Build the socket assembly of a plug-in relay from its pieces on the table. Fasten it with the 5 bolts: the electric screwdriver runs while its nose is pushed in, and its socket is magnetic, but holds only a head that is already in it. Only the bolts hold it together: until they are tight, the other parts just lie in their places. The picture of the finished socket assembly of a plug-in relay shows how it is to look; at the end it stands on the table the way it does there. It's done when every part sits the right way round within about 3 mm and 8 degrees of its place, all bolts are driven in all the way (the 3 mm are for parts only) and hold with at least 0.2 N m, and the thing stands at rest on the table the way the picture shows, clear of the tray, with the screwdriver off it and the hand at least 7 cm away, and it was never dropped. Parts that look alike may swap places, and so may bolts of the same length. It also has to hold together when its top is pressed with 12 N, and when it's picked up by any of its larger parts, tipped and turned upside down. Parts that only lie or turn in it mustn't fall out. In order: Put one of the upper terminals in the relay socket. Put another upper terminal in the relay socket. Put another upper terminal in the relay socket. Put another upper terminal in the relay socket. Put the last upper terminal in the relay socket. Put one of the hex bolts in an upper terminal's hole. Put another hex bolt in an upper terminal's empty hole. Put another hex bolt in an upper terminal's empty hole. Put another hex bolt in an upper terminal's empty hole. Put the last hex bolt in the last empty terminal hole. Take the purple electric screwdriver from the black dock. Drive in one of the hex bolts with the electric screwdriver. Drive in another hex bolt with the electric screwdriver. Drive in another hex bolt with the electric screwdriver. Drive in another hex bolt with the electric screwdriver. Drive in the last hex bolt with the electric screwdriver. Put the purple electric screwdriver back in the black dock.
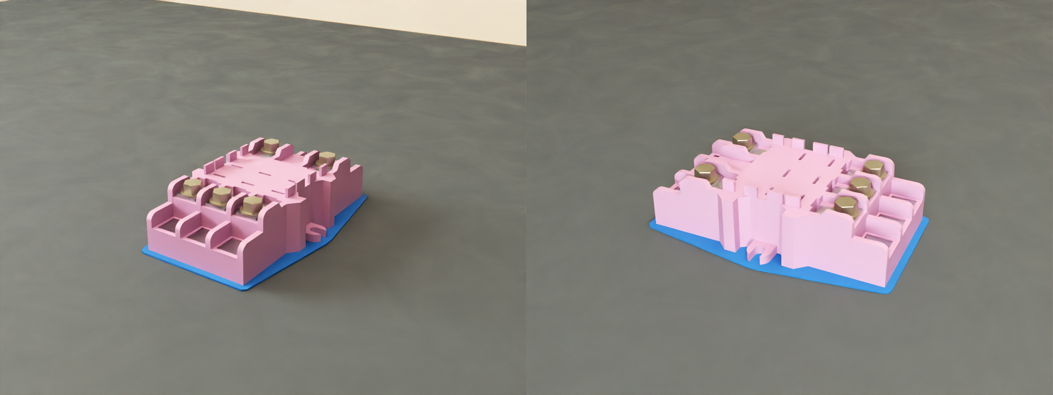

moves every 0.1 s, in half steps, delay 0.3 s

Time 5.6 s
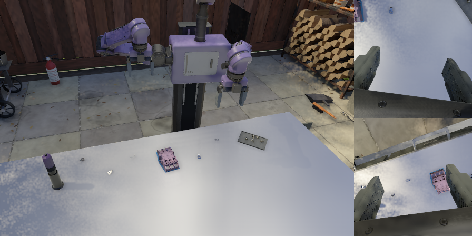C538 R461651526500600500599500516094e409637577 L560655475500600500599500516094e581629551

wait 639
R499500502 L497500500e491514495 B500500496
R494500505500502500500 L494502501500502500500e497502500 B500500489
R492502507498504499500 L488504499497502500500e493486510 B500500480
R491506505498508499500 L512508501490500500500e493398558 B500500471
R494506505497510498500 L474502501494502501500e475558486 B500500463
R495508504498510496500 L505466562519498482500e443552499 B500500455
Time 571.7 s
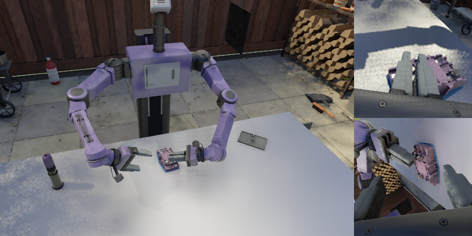C538 R472704438574554539446583487086e394665491 L498723461404526509509500600010e572688534

L499508502
L499506502
L499506502
L500508503
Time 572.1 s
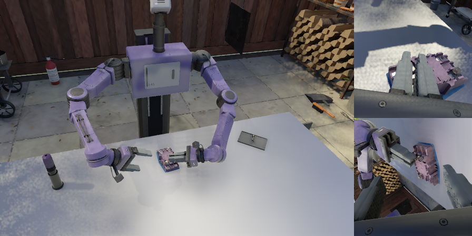C538 R472704438574554539446583487086e394665491 L498724461404526509509500600010e572688534

L500508503501500498500
hold
L500502500
hold
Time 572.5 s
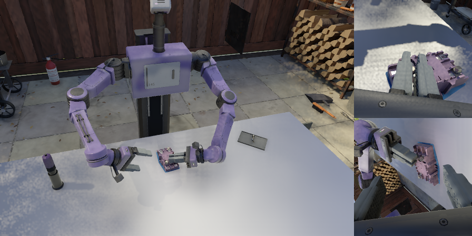C538 R472704438574554539446583487086e394665491 L498725461404526509509500600010e572689534

hold
hold
hold
hold
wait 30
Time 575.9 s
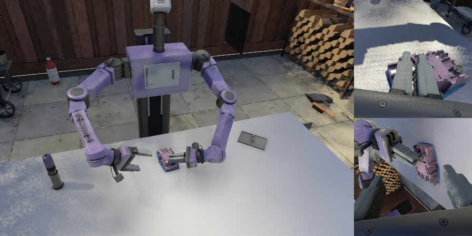C538 R472704438574554539446583487086e394665491 L498726461404526509509500600010e572689534

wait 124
L500500500500500500514
L500500500500500500507
hold
hold
hold
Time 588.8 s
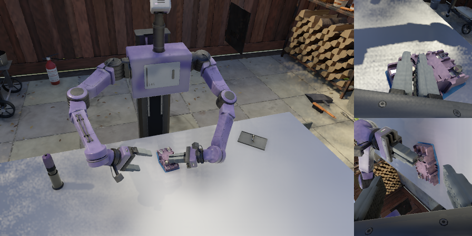C538 R472704438574554539446583487086e394665491 L498726461404526509509500600022e572689534

L502496501
L502492501
L503482502
L506472502507498498500
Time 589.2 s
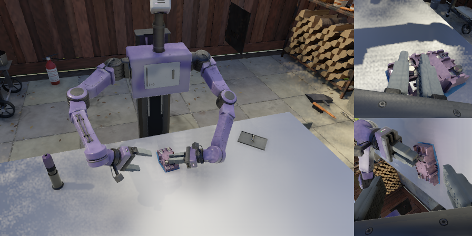C538 R472704438574554539446583487086e394665491 L498726461404526509509500600017e571689534

L517468508516496495500
L527470514530490488513
L540478523545486484500
L548486529557480478500
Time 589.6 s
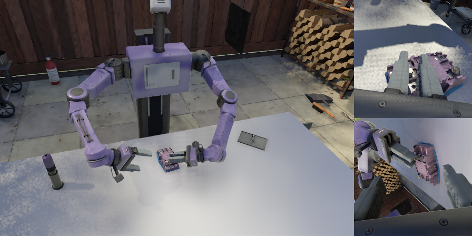C538 R472704438574554539446583487086e394665491 L498724461404526509509499600017e573688535

L557492534564476476500
L559494535567474476500
L563494533568472474500
L563494533567470476500
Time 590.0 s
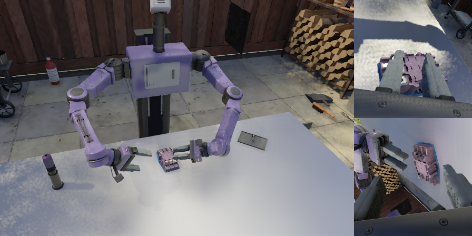C538 R472704438574554539446583487086e394665491 L504720464406532508501477597030e580684538

L562494530565468474500
L561496532565466474500
L561496532565464474500
L563498533564462473500
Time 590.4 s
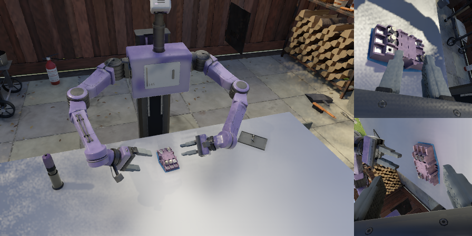C538 R472704438574554539446583487086e394665491 L514719470410543508481445581030e589677543

L563498533562460475500
L563498533559458475500
L564500532559456475500
L564500532558454474500
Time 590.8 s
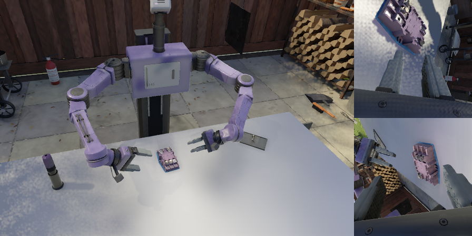C538 R472704438574554539446583487086e394665491 L524718475415553508458425550030e596671548

L564500532557452475500
L563500533555450474500
L563502533554450476500
L564502534552448475500
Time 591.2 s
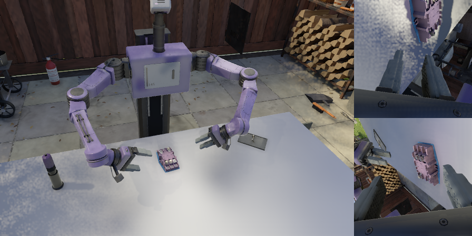C538 R472704438574554539446583487086e394665491 L534718480422562507439422511030e601664554

L564504534551446476500
L564504534549444475500
L563504533547444475500
L564504534545442477500
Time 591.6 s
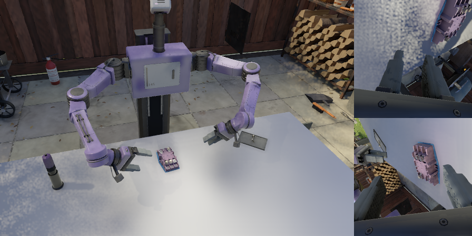C538 R472704438574554539446583487086e394665491 L544718486429571506431434470030e604659561

L564506532544442476500
L564508532543440477500
L564508529541438476500
L562508530538436476500
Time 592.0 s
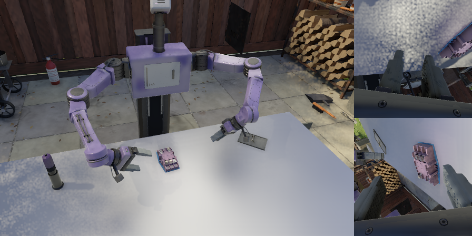C538 R472704438574554539446583487086e394665491 L555719491438579504440456434030e607656567

L563506533537436475500
L563506533535436477500
L564506532533434477500
L564508532531432479500
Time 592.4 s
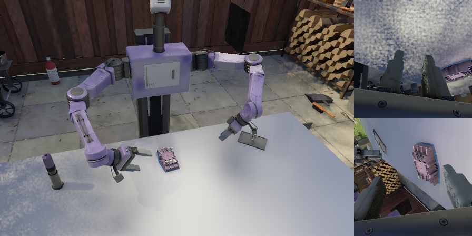C538 R472704438574554539446583487086e394665491 L565720496448585503464481409030e609653574

L564508532530432478500
L564510532527430478500
L566510533525430477500
L566510536523430477500
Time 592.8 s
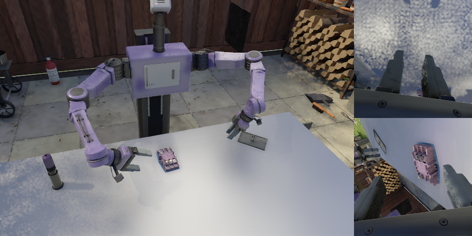C538 R472704438574554539446583487086e394665491 L575721501458591502499502400030e611652580

L566512536521428476500
L564512534520428477500
L563512533517428478500
L564512532514428478500
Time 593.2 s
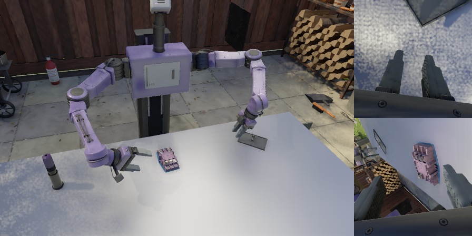C538 R472704438574554539446583487086e394665491 L586723506469595502538514409030e612653587

L563512533511426479500
L561512532509430479500
L552510527508440483500
L543508523505450486500
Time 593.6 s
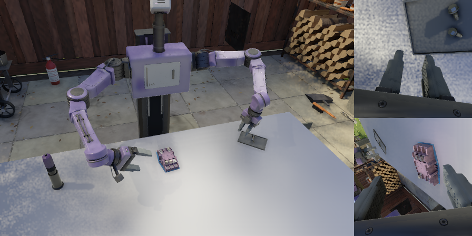C538 R472704438574554539446583487086e394665491 L597725511481598501573515434030e612654593

L534508518504458488500
L532508517501460488500
L538508519501458488500
L540508520501458488500
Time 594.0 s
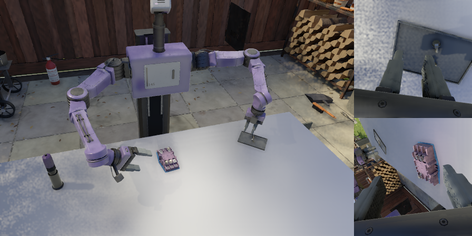C538 R472704438574554539446583487086e394665491 L606727516491600500593509465030e612657599

L532506517502466491500
L520504510500476493500
L509502505
hold
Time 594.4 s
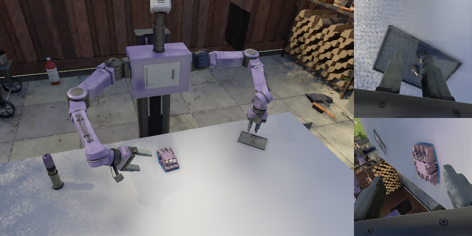C538 R472704438574554539446583487086e394665491 L612728519497600500599503488030e612659602

hold
hold
hold
hold
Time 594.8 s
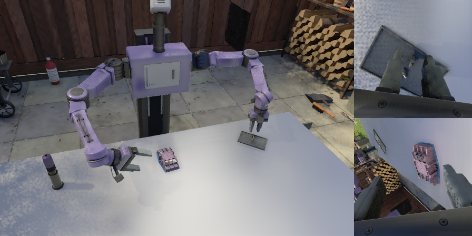C538 R472704438574554539446583487086e394665491 L615729520500600500600500498030e612660603

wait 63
L500502500500500500486
L500506500
L500512500500498500500
L500520500
L500526500500496500500
L500528500
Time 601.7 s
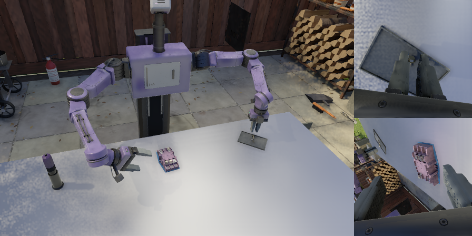C538 R472704438574554539446583487086e394665491 L615729520500600500600500498016e612660603

L500526500
L500522500
L500518500
L500514500
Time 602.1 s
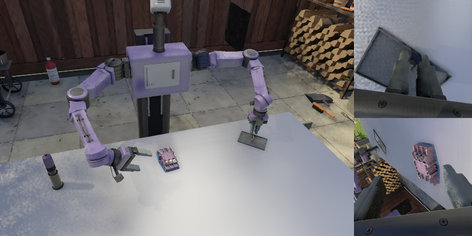C538 R472704438574554539446583487086e394665491 L615733520500600500600500500016e612660603

L500510500
hold
hold
hold
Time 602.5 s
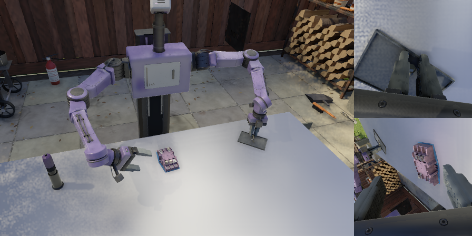C538 R472704438574554539446583487086e394665491 L615736520500600500600500500016e612660602

L500500500500500500484
hold
hold
hold
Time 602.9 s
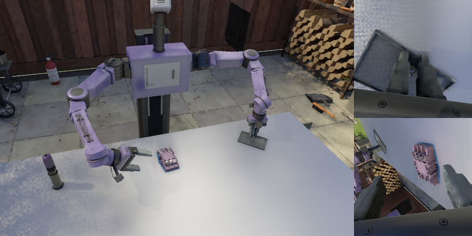C538 R472704438574554539446583487086e394665491 L615737520500600500600500500015e612660602

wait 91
L502496501
L502492501
L500482500500502500500
L494474498500504500500
L482470494494514501500
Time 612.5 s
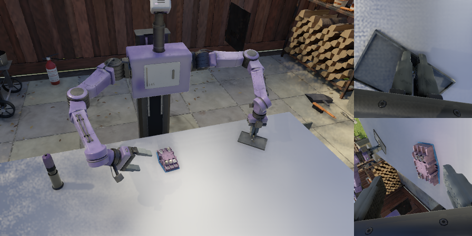C538 R472704438574554539446583487086e394665491 L615737520500600500600500500010e612660602

L464470488490528503500
L443476482483544502500
L428482475478556503500
L416488471473564502500
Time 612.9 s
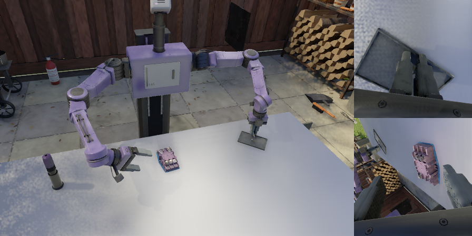C538 R472704438574554539446583487086e394665491 L614733520500600499600500498010e612660602

L412490467472570501500
L410492466471570498500
L408494465468570496500
L408494465468570493500
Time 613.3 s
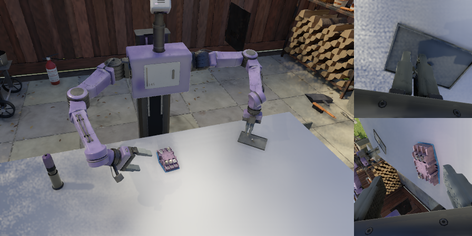C538 R472704438574554539446583487086e394665491 L604730516497599489595499470010e612661605

L406494468466570492500
L406492468466568489500
L406490468465566486500
L407492467463566482500
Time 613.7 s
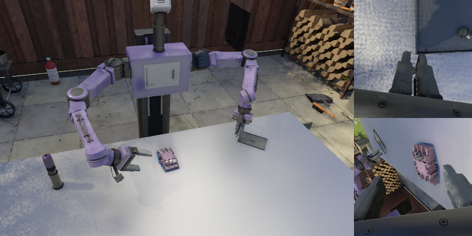C538 R472704438574554539446583487086e394665491 L589729511492596474577489436010e611662606

L410494466463566479500
L410496466461564478500
L409492468461562475500
L408492469461560472500
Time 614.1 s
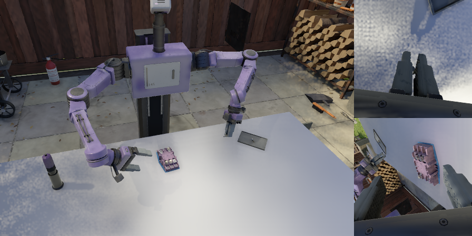C538 R472704438574554539446583487086e394665491 L574727505487591460546470417010e612661604

L406490471459560471500
L406490471459558468500
L409488471459556468500
L408488469457554464500
